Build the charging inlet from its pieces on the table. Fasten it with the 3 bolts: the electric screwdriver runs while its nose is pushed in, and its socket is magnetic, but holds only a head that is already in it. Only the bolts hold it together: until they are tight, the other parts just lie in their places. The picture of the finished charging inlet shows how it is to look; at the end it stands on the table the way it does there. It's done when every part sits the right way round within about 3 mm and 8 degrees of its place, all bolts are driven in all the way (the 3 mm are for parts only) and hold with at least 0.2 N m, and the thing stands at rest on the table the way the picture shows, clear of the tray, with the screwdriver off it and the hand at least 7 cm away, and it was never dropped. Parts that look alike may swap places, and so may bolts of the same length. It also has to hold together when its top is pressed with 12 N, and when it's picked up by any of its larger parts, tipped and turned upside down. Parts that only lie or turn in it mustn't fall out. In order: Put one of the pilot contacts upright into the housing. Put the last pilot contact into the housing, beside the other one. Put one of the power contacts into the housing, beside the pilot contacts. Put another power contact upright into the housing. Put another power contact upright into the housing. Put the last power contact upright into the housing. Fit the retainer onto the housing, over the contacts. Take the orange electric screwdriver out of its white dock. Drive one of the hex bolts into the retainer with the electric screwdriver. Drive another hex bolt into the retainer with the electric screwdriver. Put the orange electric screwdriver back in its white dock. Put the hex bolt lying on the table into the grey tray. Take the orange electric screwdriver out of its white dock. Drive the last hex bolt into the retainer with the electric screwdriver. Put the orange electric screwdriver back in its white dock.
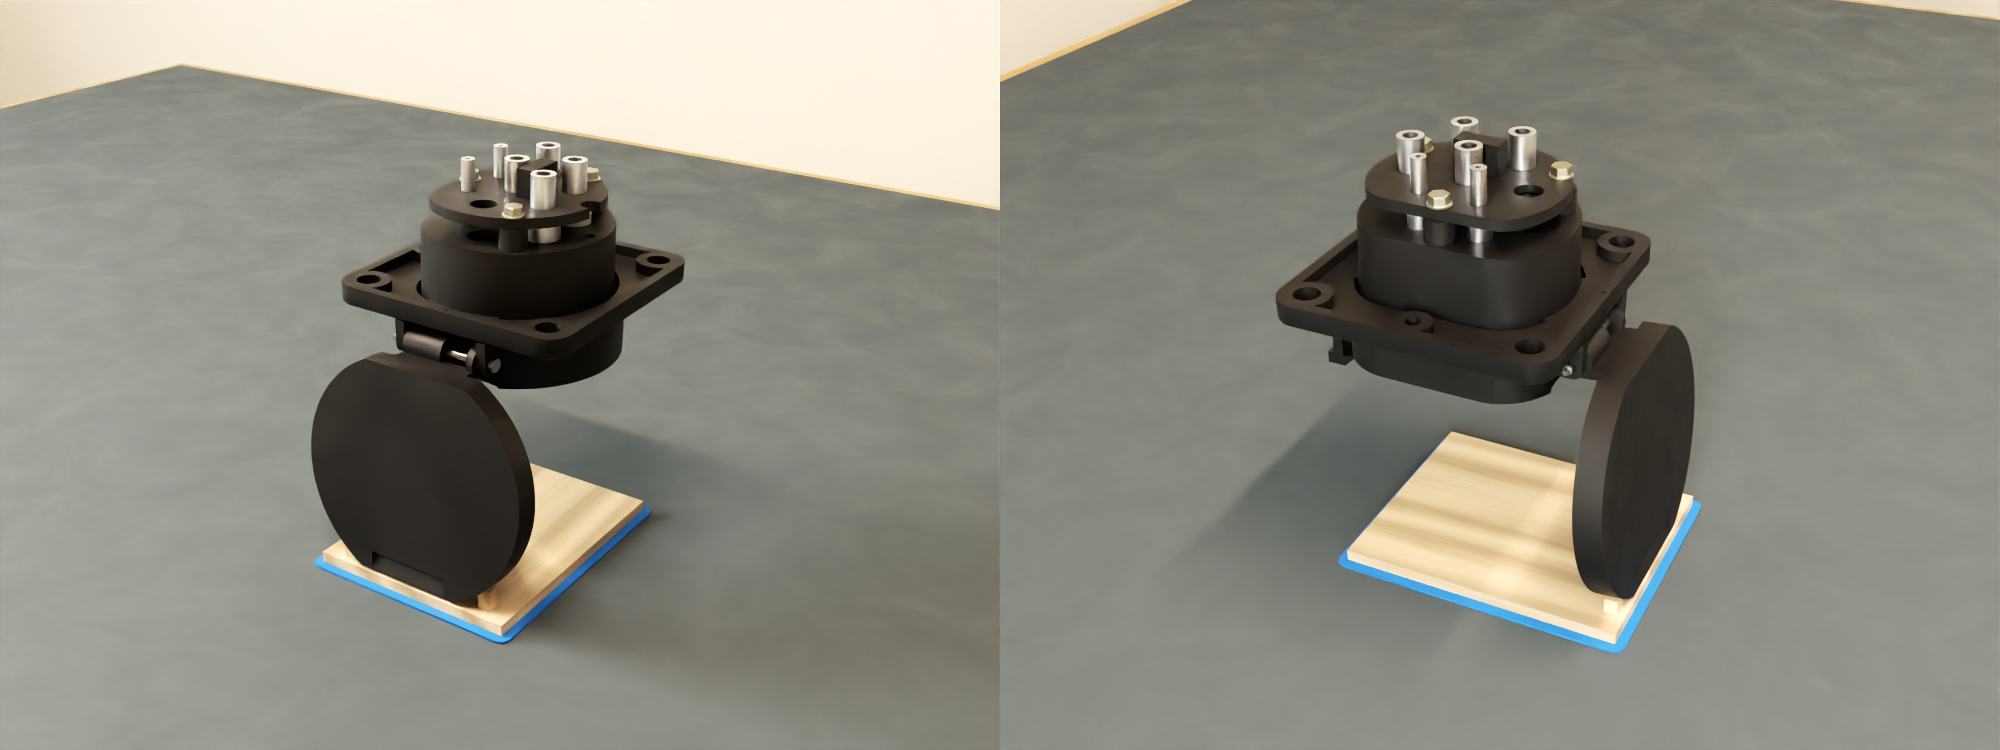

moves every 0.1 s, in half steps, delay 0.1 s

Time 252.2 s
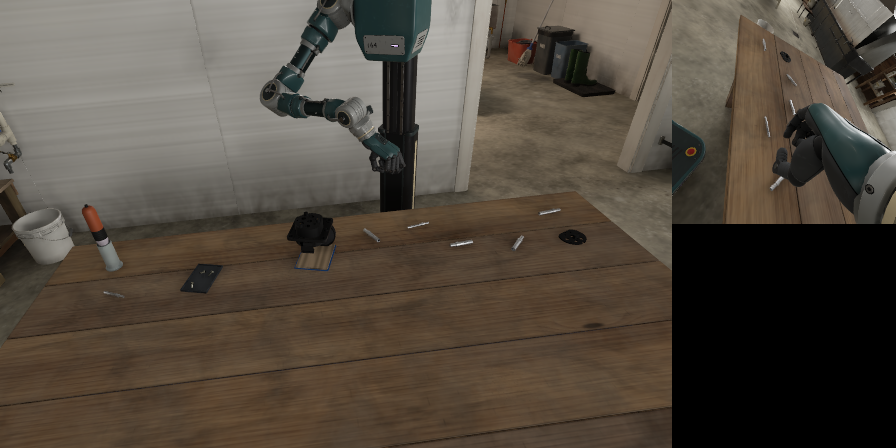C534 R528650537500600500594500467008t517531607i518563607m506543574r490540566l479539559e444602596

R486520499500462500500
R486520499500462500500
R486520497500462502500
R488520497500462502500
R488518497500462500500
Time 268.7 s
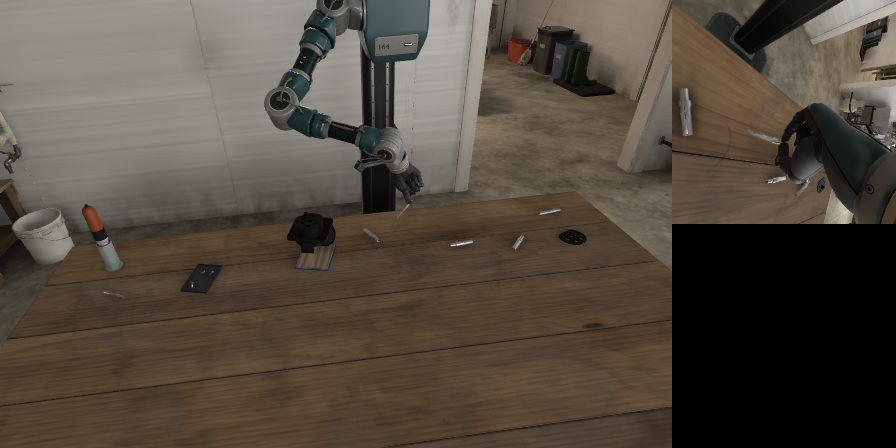C534 R545664517531585458526535590000t518539606i519555607m507545564r489542557l479541552e453593544

R482484494480526500500
R482482494482526502500
R483482492484528500500
R481482488486528499500
R475482487490526497500
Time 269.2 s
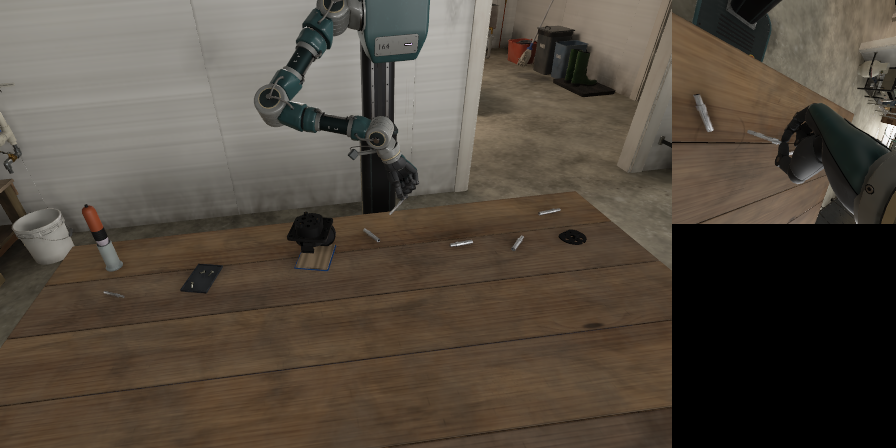C534 R539659514518577438547549574000t518539606i519555607m507545564r489542557l479541552e447593549

R473480485492526495500
R472480483495528493500
R472480483495528491500
R469482485495528491500
R469480485495528493500
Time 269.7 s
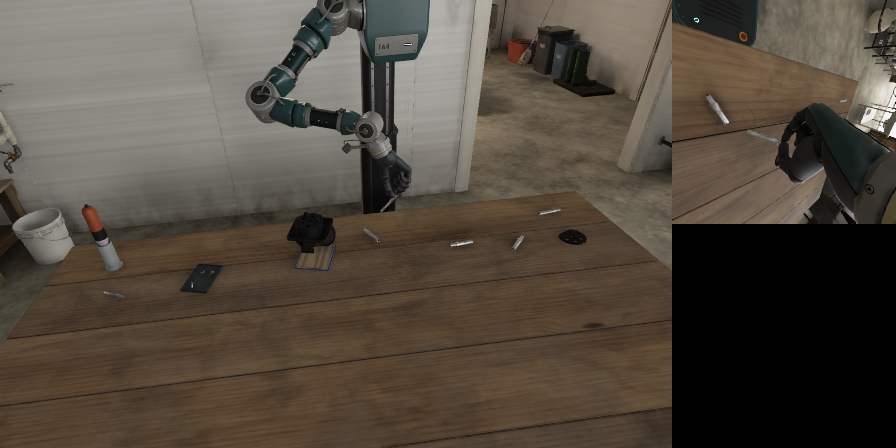C534 R531654509506572431566549557000t518539606i519555607m507545564r489542557l479541552e440591555

R469480485495528493500
R470480483493528493500
R469482485493528493500
R471480487492528495500
R471480487492528495500
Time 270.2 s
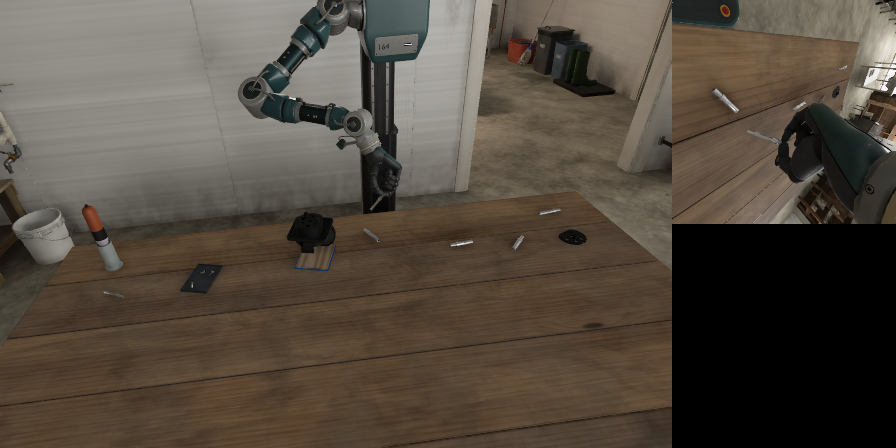C534 R522649504492569428581547535000t518539606i519555607m507545564r489542557l479541552e435590561

R471482487490528495500
R471482487490528495500
R469482489490528497500
R469482489490528497500
R471482487490528499500
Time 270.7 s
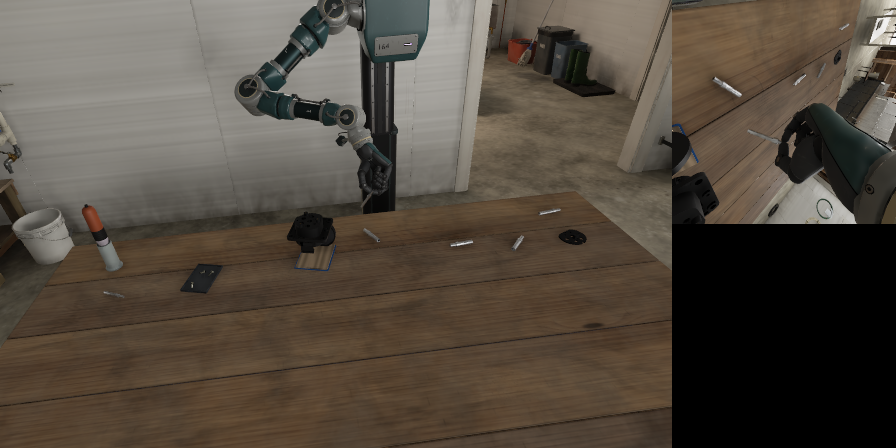C534 R513644500476564427589545509000t518539606i519555607m507545564r489542557l479541552e432590567

R475482487492528501500
R477482490492528503500
R479482490491528505500
R481484490491528507500
R485484492493528509500
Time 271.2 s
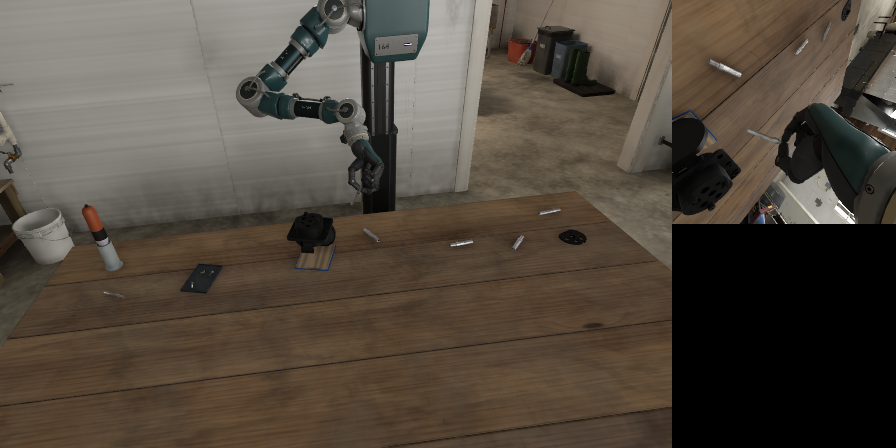C534 R505639496456558431587546483000t518539606i519555607m507545564r489542557l479541552e434594568

R485484492493528511500
R485484490493528511500
R483486490495528512500
R483486490497526512500
R483484490497526512500t501504497
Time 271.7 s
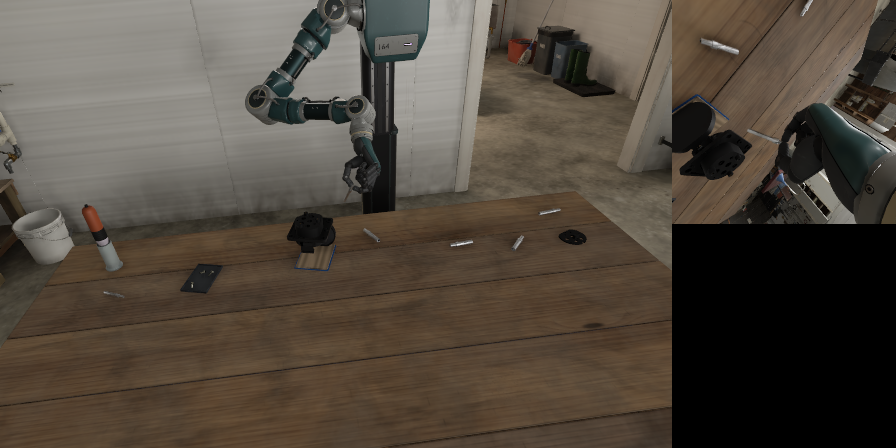C534 R499635494435549442575552460000t518539606i519555607m507545564r489542557l479541552e441599565

R483484488497526512500
R483486486497526512500
R481488486499526510500
R477490486499524510500
R475496487499520510500
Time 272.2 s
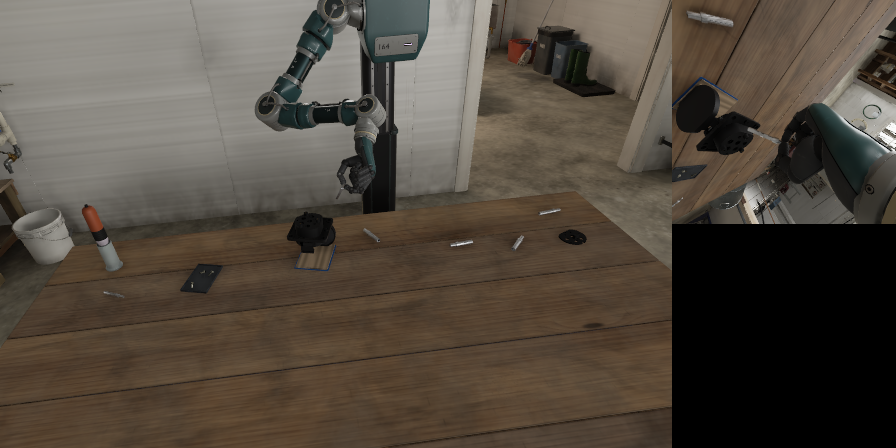C534 R493632491419541459558558443000t518539606i519555607m507545564r489542557l479541552e448603561

R475502487499514506500t500504498
R479506492500508504500
R484510494500504502500
R492508499
hold
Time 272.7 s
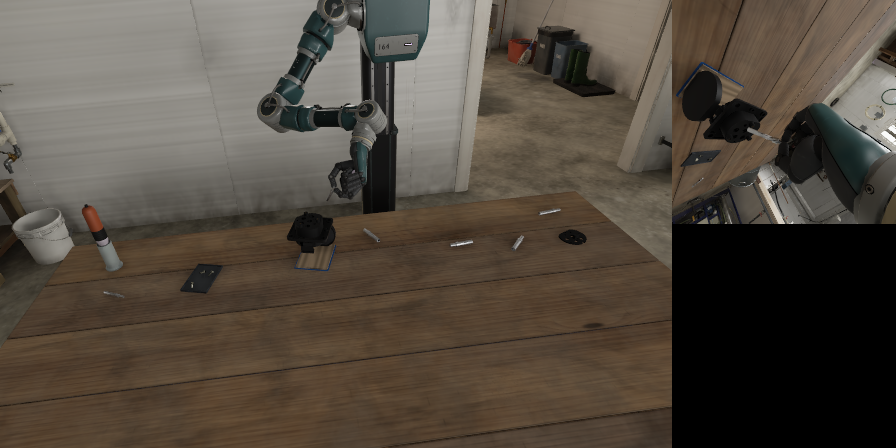C534 R487633488413537467550560437000t518539606i519555607m507545564r489542557l479541552e448602560

hold
hold
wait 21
R495498491
R486498475500500502500
R476500457502498502500
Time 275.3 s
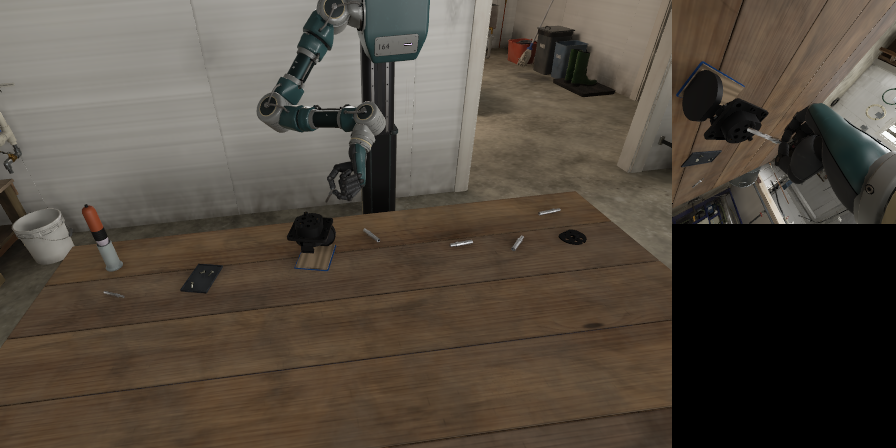C534 R486633486413537467550560437000t518539606i519555607m507545564r489542557l479541552e448602559

R469502449502498502500
R471506453
R477514466500500502500
R490522483t501504498
R498530496
